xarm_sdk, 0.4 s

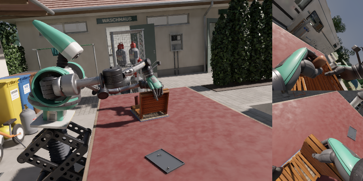R 631 15 165, 3 41 -91, 42 -83 -36, 0, tips 24 44 125, 20 66 122, 2 50 126, -13 54 121, -28 103 103. L 668 145 198, -14 -99 1, -99 14 0, 20, tips 14 -28 125, 21 -63 126, 4 -63 125, -13 -63 121, -27 -69 110. Base. Camera 359 -1144 481, 12 97 -22, 99 -14 -9
right.set_servo_cartesian([631.3, 15.2, 164.6, -158.2, -11.6, 22.4])
right.set_gripper_position(0)
right.move_thumb(24.3, 44.1, 124.8)
right.move_index(19.8, 65.7, 122.3)
right.move_middle(2.5, 50.0, 125.7)
right.move_ring(-12.7, 54.1, 120.8)
right.move_little(-28.2, 102.5, 103.1)
left.set_servo_cartesian([668.3, 145.1, 198.2, -6.3, -89.6, 88.2])
left.set_gripper_position(175)
left.move_thumb(14.4, -27.8, 124.7)
left.move_index(20.7, -62.5, 125.6)
left.move_middle(3.9, -62.6, 125.1)
left.move_ring(-12.8, -63.2, 121.5)
left.move_little(-27.2, -69.1, 109.8)
base.move(0.0, 0.0, 0.0)

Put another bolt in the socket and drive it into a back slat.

right.set_servo_cartesian([631.1, 15.2, 163.9, -160.6, -11.3, 22.5])
right.move_thumb(22.6, 88.5, 96.8)
right.move_index(20.5, 55.5, 120.4)
right.move_middle(5.7, 34.4, 118.1)
right.move_ring(-12.1, 54.7, 121.0)
right.move_little(-28.1, 103.0, 103.1)
left.set_servo_cartesian([668.1, 145.6, 198.2, 41.8, -89.6, 40.1])
left.set_gripper_position(142)
left.move_thumb(15.1, -31.5, 124.4)
left.move_index(20.8, -62.3, 124.9)
left.move_middle(3.9, -62.7, 125.1)
left.move_ring(-12.7, -63.3, 121.2)
left.move_little(-27.7, -64.7, 109.3)
base.move(-0.1, 0.0, 0.0)
